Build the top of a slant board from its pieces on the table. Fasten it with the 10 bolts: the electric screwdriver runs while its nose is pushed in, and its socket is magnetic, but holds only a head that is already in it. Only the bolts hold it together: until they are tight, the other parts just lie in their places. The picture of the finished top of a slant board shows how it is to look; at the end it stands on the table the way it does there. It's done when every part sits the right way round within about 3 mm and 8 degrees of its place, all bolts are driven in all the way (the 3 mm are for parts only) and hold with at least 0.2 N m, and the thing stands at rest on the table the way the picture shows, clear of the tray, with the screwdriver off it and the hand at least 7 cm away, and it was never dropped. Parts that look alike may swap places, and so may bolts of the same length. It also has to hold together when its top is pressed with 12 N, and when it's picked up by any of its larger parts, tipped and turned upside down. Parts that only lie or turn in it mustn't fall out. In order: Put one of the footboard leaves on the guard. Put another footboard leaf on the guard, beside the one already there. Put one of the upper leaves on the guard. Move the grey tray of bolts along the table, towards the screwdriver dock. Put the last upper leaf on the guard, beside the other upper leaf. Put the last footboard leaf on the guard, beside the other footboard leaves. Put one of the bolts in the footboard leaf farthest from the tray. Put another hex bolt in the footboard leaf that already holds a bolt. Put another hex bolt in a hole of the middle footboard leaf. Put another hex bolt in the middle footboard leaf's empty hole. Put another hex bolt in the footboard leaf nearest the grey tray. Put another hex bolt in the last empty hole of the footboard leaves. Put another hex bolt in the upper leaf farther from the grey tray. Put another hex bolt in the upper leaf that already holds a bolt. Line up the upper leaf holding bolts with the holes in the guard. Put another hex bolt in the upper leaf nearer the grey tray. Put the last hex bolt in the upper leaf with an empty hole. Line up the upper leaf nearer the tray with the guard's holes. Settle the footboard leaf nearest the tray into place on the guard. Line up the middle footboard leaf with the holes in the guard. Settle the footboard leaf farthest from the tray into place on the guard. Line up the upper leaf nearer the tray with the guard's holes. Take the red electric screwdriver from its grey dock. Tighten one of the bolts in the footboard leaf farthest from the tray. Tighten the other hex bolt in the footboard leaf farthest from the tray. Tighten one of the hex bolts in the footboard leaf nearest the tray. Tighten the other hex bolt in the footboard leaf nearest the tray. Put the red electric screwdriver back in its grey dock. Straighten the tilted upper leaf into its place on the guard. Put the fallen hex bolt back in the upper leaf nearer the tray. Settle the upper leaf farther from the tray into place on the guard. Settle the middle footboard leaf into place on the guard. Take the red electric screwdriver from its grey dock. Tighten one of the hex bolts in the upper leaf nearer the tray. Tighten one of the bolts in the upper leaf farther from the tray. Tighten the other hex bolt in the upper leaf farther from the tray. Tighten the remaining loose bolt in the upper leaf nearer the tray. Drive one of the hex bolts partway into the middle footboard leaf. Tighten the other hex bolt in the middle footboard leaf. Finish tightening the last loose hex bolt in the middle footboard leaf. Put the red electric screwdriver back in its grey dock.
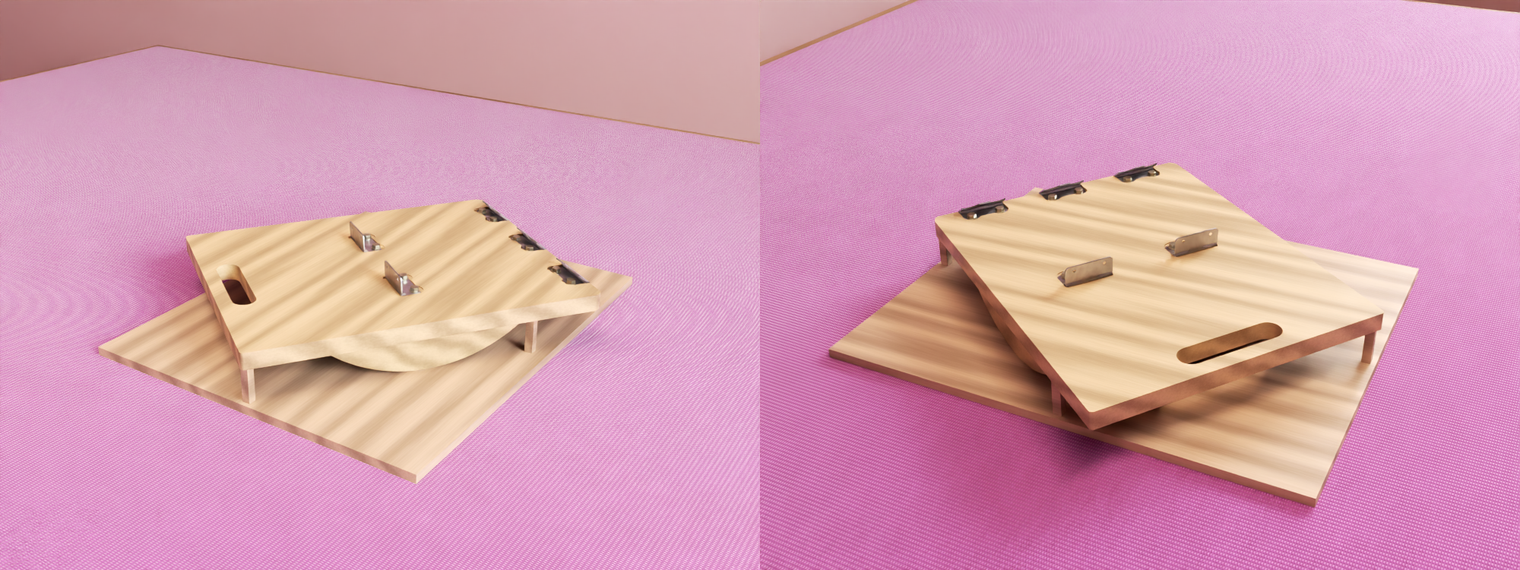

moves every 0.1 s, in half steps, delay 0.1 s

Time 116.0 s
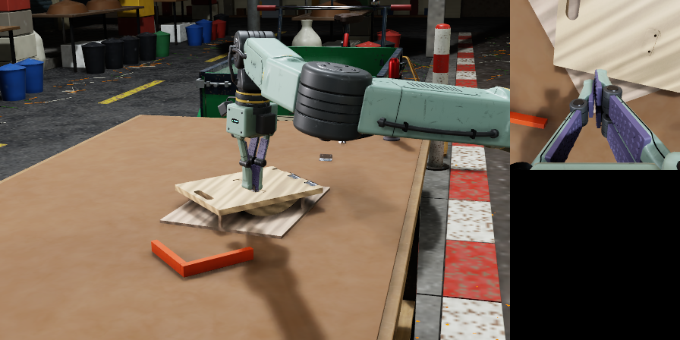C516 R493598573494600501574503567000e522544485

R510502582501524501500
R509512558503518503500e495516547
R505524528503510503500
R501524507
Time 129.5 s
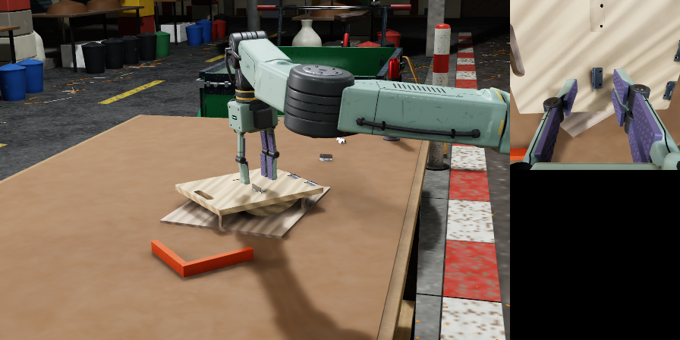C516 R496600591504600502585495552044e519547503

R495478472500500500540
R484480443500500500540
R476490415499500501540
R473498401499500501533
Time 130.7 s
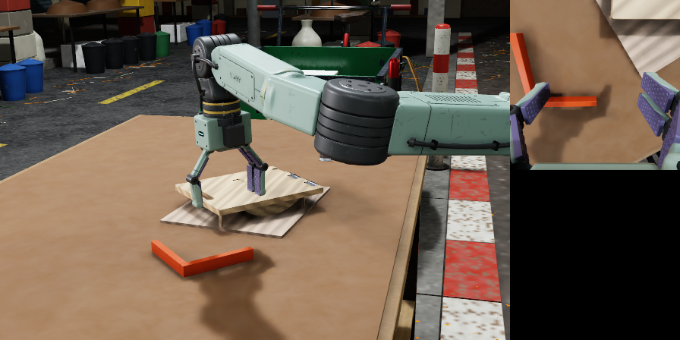C516 R483597541503600502585496552105e528547465

R473500406
R473500403
R474500405497500500500
R473500403
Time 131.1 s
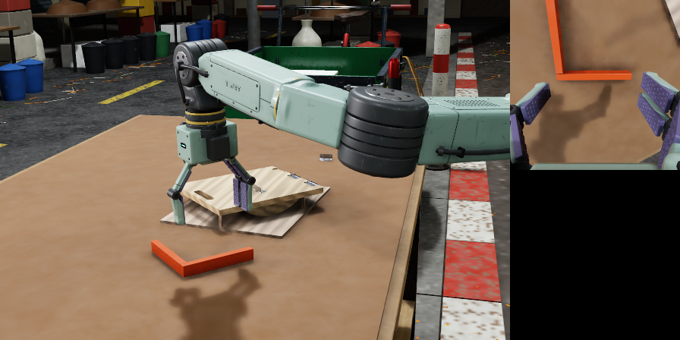C516 R477597521503600502586497552105e534548454

R470498401499500501500
R473500401
R473502401e527508468
R474500399499498501500
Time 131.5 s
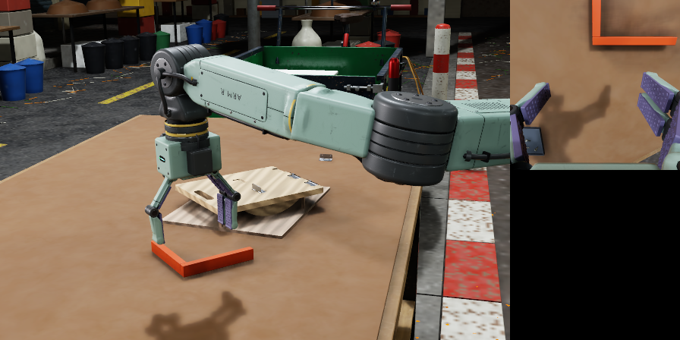C516 R471597500502600501586498551105e540548445

R474498402
R472496402499500501500
R472498402
R472498399499500501500
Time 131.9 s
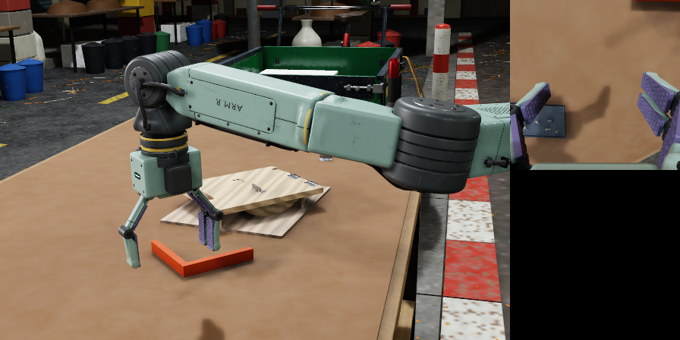C516 R465596479502600501585498552105e545548440

R473496395
R474498396497500503500
R476500404
R474502402
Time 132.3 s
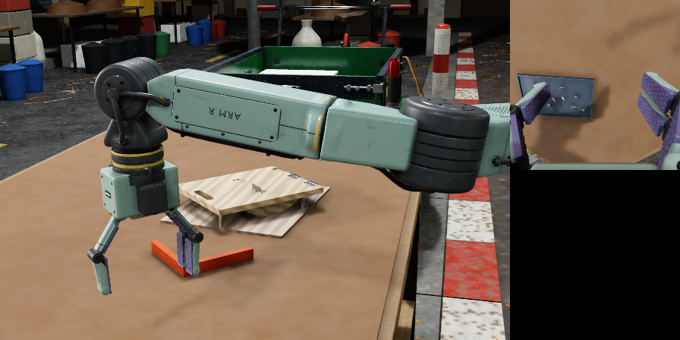C516 R460596457501600501586499552105e547548438

R473504403
R474508413
R477514428
R485528462
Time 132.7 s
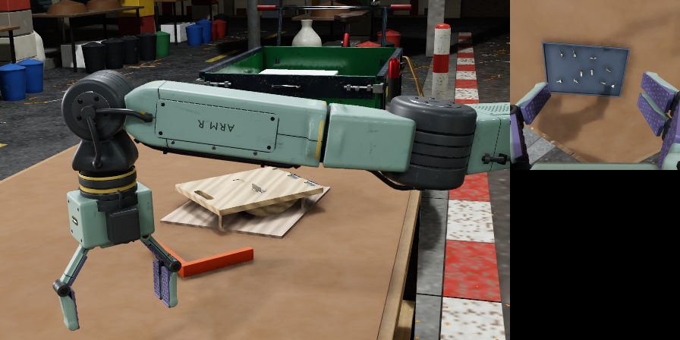C516 R455597438501600501585499552105e544548441

R493536487
R496528501
hold
hold
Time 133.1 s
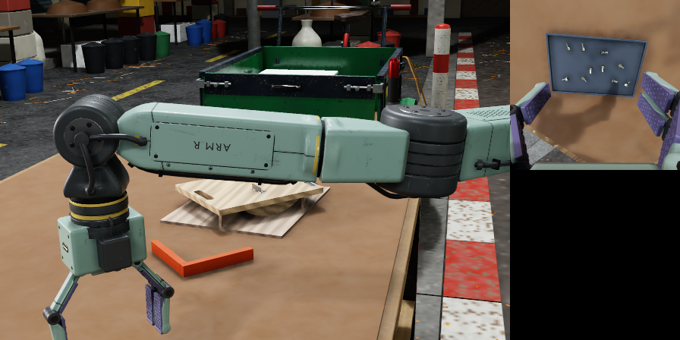C516 R453603434501600500586499552105e542551442

hold
hold
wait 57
R500502500499490501505
R499506501499474501500
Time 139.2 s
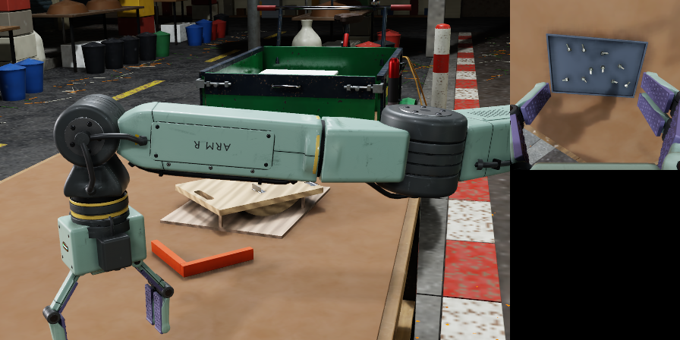C516 R453603435501600500585500552105e542550442

R499512501500456500500
R499516501500438500500
R499518501500424500500
R500518503500420500500
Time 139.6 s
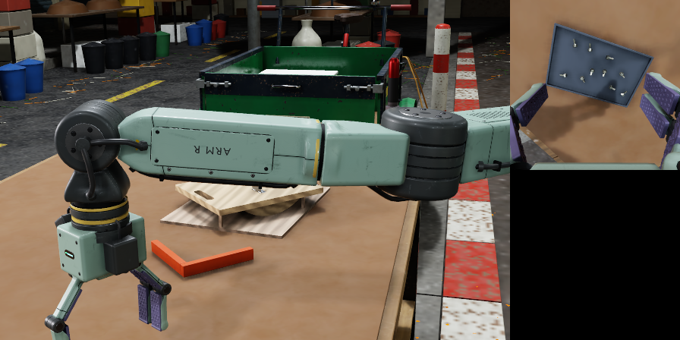C516 R453605435500600499566500575110e543551442

R500518503500420500500
R500518503500418500500
R500516503500418500500
R500516503500420500500
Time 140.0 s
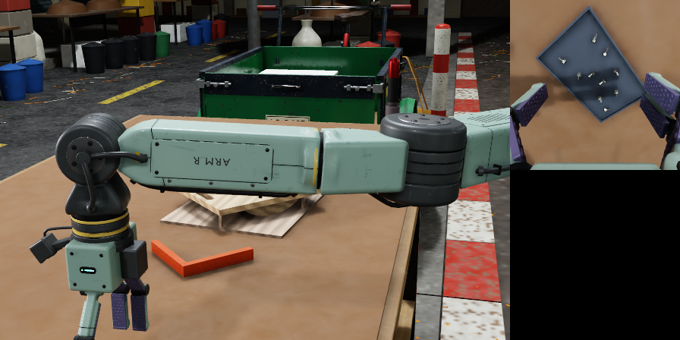C516 R453608435500600499513501599110e542553442

R499516501500430500500
R500516503500444500500
R501518501500462500500e504518496
R503522500500480500500
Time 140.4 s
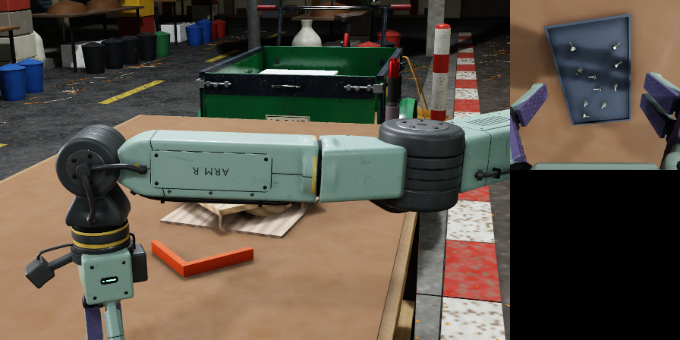C516 R453612436501600500463501593110e542555442

R501524499
R500526500
R499518499
hold
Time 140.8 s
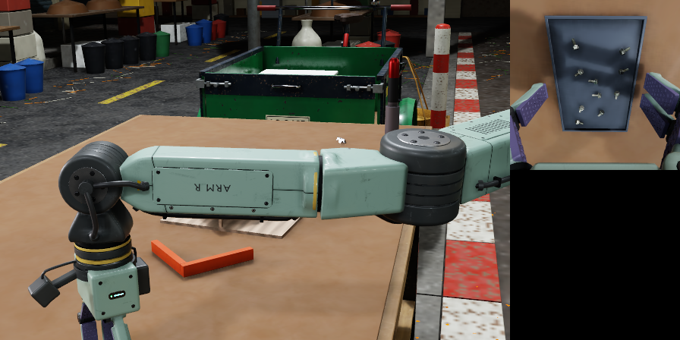C516 R453617436501600500454501589110e543558441

R500502500501500501474
hold
hold
hold
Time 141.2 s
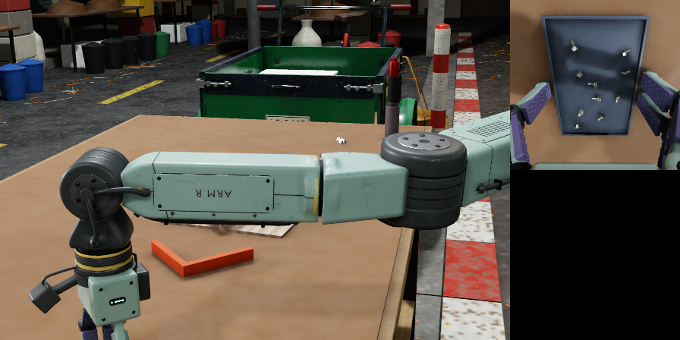C516 R453618436500600500454500589099e543559441

hold
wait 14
R500498500
R500490500
R500478500
